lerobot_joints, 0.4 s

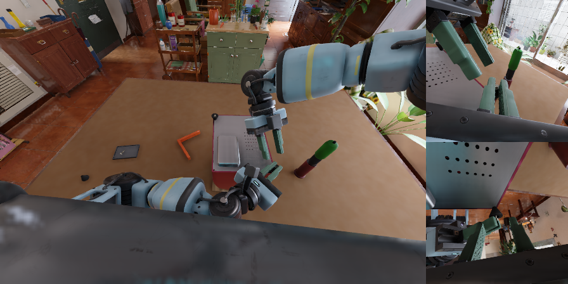R joints 130 11 -129 81 -44 101 23, 413 -148 241, -61 -35 -71, 50 -87 -1, 42. L joints 61 11 -87 121 -26 -63 66, 373 -157 219, 71 -69 -16, -69 -72 1, 8. Torso joints 457. Base. Camera 157 8 605, 60 6 -79, 11 -99 0
{"right_j1.pos": 129.7, "right_j2.pos": 10.6, "right_j3.pos": -128.8, "right_j4.pos": 81.1, "right_j5.pos": -43.6, "right_j6.pos": 101.2, "right_j7.pos": 23.1, "right_grip.pos": 38, "left_j1.pos": 61.2, "left_j2.pos": 10.6, "left_j3.pos": -87.0, "left_j4.pos": 120.7, "left_j5.pos": -26.2, "left_j6.pos": -62.6, "left_j7.pos": 66.1, "left_grip.pos": 7, "t1.pos": 456.9, "forward.pos": 0.0, "left.pos": 0.0, "turn_left.pos": 0.0}

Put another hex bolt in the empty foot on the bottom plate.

{"right_j1.pos": 129.7, "right_j2.pos": 10.6, "right_j3.pos": -128.8, "right_j4.pos": 81.1, "right_j5.pos": -43.6, "right_j6.pos": 101.2, "right_j7.pos": 23.1, "right_grip.pos": 38, "left_j1.pos": 61.0, "left_j2.pos": 10.3, "left_j3.pos": -87.0, "left_j4.pos": 120.7, "left_j5.pos": -26.5, "left_j6.pos": -63.2, "left_j7.pos": 66.0, "left_grip.pos": 14, "t1.pos": 456.9, "forward.pos": 0.0, "left.pos": -0.1, "turn_left.pos": 0.0}
